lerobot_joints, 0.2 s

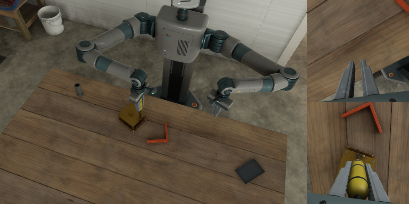R joints 98 29 -91 111 -82 90 2, 540 -88 221, 0 1 -100, 98 -18 -1, 31. L joints 100 66 -92 131 98 -93 -137, 446 330 218, 0 0 -100, -36 -93 0, 14. Torso joints 666. Base. Camera 1308 218 1468, -54 -16 -82, -32 95 2
{"right_j1.pos": 98.2, "right_j2.pos": 29.2, "right_j3.pos": -91.1, "right_j4.pos": 110.8, "right_j5.pos": -82.2, "right_j6.pos": 89.8, "right_j7.pos": 1.7, "right_grip.pos": 24, "left_j1.pos": 100.2, "left_j2.pos": 66.4, "left_j3.pos": -91.6, "left_j4.pos": 130.9, "left_j5.pos": 97.9, "left_j6.pos": -92.9, "left_j7.pos": -136.7, "left_grip.pos": 11, "t1.pos": 665.6, "forward.pos": 0.0, "left.pos": 0.0, "turn_left.pos": 0.0}

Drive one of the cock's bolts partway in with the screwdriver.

{"right_j1.pos": 98.2, "right_j2.pos": 28.3, "right_j3.pos": -91.4, "right_j4.pos": 110.0, "right_j5.pos": -82.3, "right_j6.pos": 90.3, "right_j7.pos": 1.7, "right_grip.pos": 0, "left_j1.pos": 100.2, "left_j2.pos": 66.4, "left_j3.pos": -91.6, "left_j4.pos": 130.8, "left_j5.pos": 97.9, "left_j6.pos": -92.9, "left_j7.pos": -136.8, "left_grip.pos": 11, "t1.pos": 665.5, "forward.pos": 0.0, "left.pos": 0.0, "turn_left.pos": 0.0}
